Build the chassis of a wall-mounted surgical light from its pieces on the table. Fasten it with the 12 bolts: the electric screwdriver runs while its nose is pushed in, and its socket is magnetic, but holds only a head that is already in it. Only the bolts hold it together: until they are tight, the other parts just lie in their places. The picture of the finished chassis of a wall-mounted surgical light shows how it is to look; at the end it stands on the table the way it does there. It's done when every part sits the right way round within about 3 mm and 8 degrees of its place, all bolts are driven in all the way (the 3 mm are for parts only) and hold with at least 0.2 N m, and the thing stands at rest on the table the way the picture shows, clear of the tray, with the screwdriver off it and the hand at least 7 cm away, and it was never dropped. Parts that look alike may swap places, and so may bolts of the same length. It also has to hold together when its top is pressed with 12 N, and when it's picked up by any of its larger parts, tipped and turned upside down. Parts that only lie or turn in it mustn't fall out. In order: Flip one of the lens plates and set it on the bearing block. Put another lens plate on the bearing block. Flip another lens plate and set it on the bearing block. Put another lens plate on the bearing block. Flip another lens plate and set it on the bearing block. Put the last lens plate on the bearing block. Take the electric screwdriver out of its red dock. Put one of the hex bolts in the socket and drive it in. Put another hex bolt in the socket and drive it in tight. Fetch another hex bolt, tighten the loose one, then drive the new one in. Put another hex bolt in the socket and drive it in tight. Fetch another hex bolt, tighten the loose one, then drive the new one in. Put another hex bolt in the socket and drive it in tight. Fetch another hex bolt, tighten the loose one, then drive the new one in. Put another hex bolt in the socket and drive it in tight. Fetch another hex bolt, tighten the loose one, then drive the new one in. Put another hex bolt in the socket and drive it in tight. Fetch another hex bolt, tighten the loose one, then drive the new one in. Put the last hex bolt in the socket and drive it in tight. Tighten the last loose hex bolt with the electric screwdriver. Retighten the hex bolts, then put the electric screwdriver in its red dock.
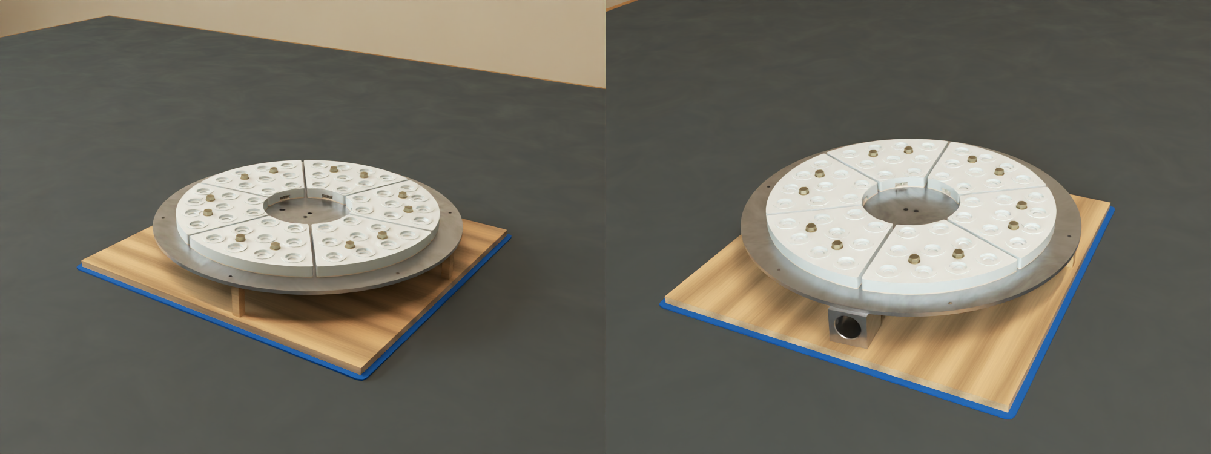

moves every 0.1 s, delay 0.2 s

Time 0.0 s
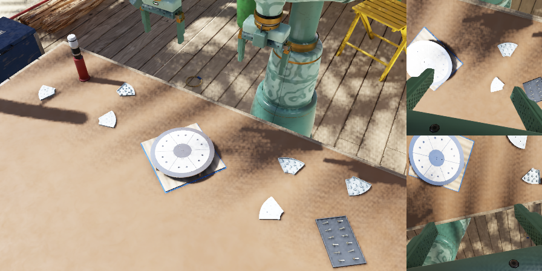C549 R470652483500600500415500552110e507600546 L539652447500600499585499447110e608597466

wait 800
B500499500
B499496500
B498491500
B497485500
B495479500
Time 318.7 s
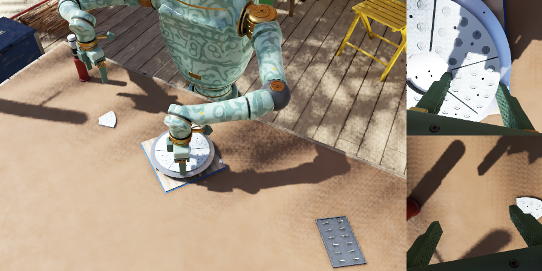C549 R399716520500600499569499427097e369677584 L483736426499600500504500400076e552677444

L500495500
L500486500
L500481501
L500481501
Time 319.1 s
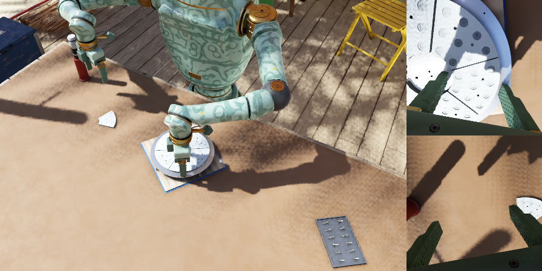C549 R399716520500600499569499427097e369677584 L483736426499600500504500400073e552677444

L501486500
L501492500
hold
hold
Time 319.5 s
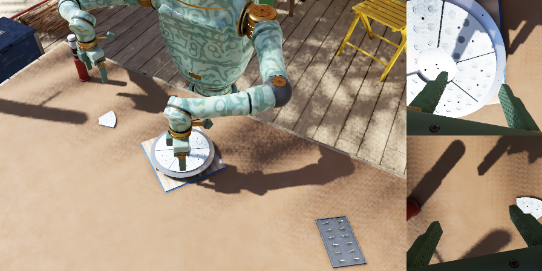C549 R399716520500600499569499427097e369677584 L483729426499600500504500400073e553673444

hold
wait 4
B500505500
B500515500
B500527500
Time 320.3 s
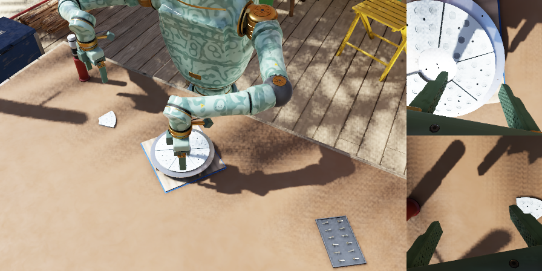C549 R399716520501600499569499427097e369677584 L483728426499600500504500400073e553672444

B500538500
B500547500
B500554500
L501500500 B500560500
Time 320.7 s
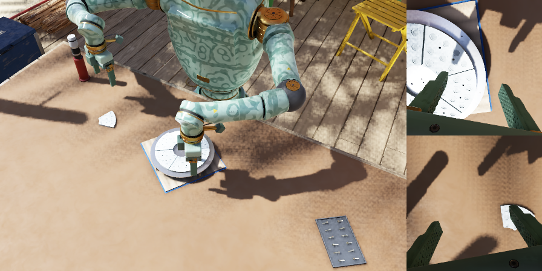C549 R410716513501600499569499427097e378677578 L494728420499600500504500400073e561672439

B500564499
B499565499
B499564500
B500561500
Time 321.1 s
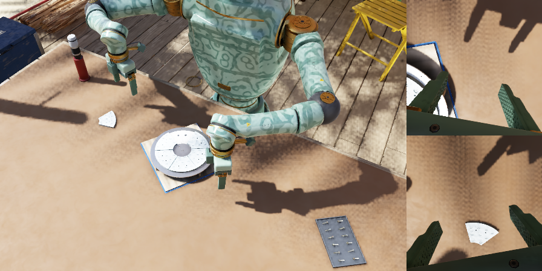C549 R431716500500600499569499427097e399677566 L516728407499600500504500400073e582673426

B500555500
B500547500
B500538500
B500527500
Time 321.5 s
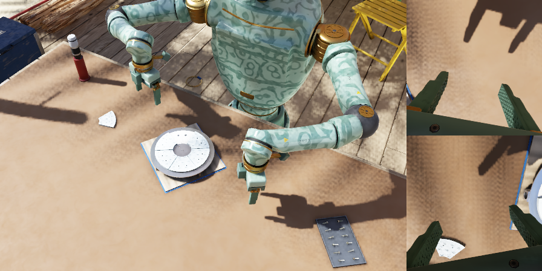C549 R453716487500600499569499427097e421677553 L537728394499600500504500400073e604673413

B500515500
hold
hold
hold
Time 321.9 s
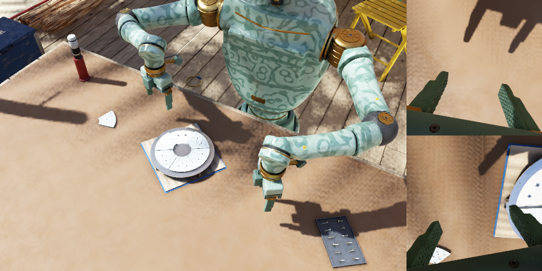C549 R461716483500600499569499427097e431677547 L545728389498600500504500400073e614673407

hold
hold
hold
hold
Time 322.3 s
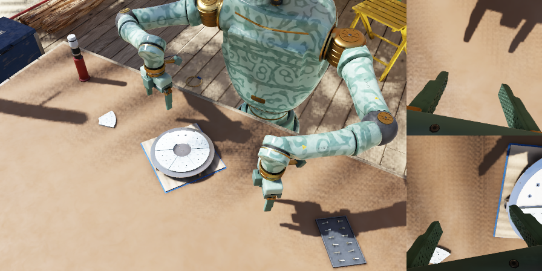C549 R461716483500600499569499427097e431677547 L545728389499600500504500400073e614673407

hold
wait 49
R499500501500501500485
R498500501500503500500
R495501501500507500500
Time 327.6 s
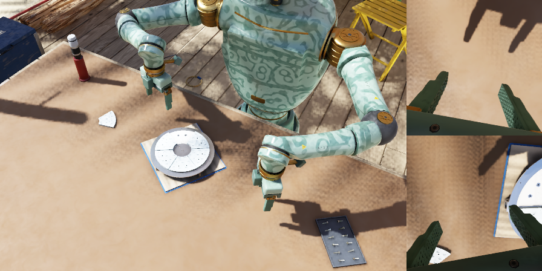C549 R460716483500600499569499427097e431677547 L545728389499600500504500400073e614673407

R491502501500511500500
R488504501500515500500
R485504501500517500500
R484504501500518500500
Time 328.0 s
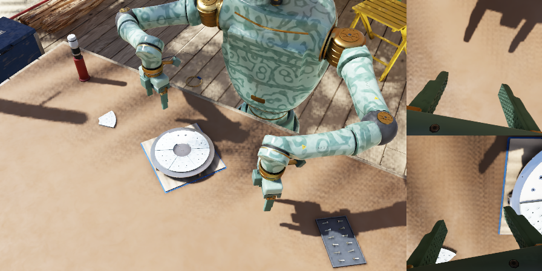C549 R458717483501600499562499421082e431677548 L545728389499600500504500400073e614673407

R484504501500519501500
R484505501500519501500
R483505501500519500500
R483505501500519500500
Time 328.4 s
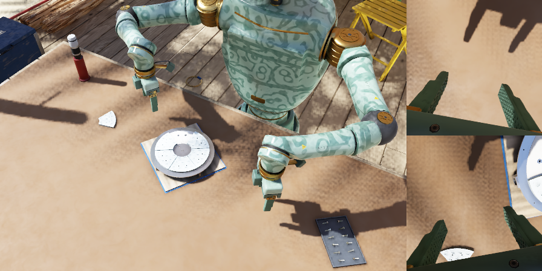C549 R452719483500600500539499408082e431676551 L545728389499600500504500400073e614673407

R484505501500519500500
R484504501500519500500
R484504501500519500500
R484504501500519501500
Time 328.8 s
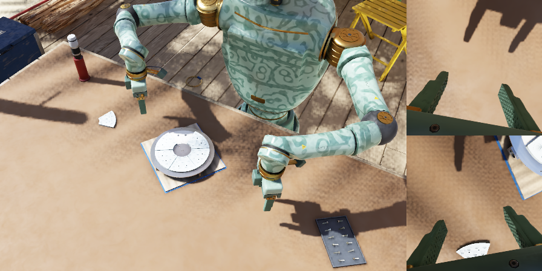C549 R445721484500600500512500401082e431676554 L545728389499600500504500400073e614673407

R484504502500519501500
R485504501500519500500
R484505501500519500500
R484505501500519501500
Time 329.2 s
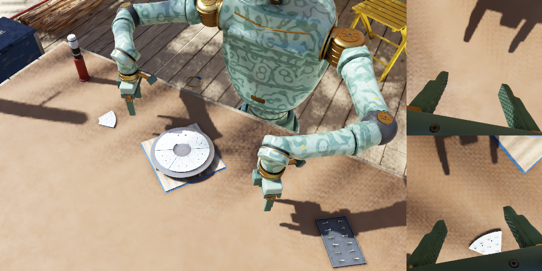C549 R438723484500600500484500401082e431675556 L545728389499600500504500400073e614673407

R484504501500519501500
R484503502499519500500
R483504502499519500500
R484504501500519500500
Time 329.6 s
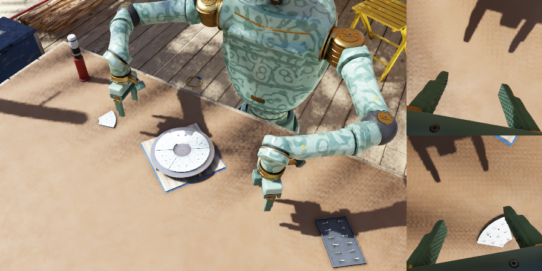C549 R431725484500600500457500410082e431675556 L545728389499600500504500400073e614673407

R484504501500519500500
R484504501500519501500
R484504501500519501500
R484504501500518500500
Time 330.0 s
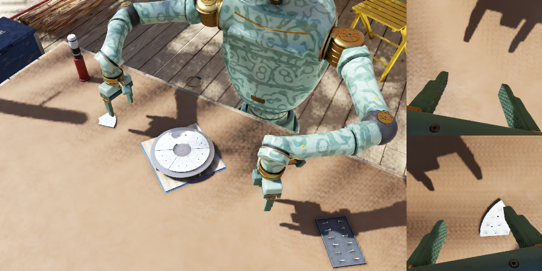C549 R425727485500600500434500425082e431675557 L545728389499600500504500400073e614673407

R484504501500519500500
R484504501500519500500
R484504501500519501500
R485504501500518501500
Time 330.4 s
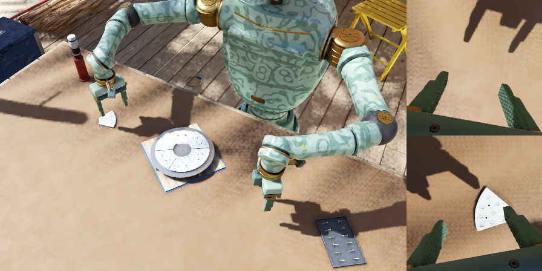C549 R418729485500600500416500446082e431676556 L545728389499600500504500400073e614673407

R486503501500516500500
R489502501500512500500
R493502500500508500500
R497501500500505501500
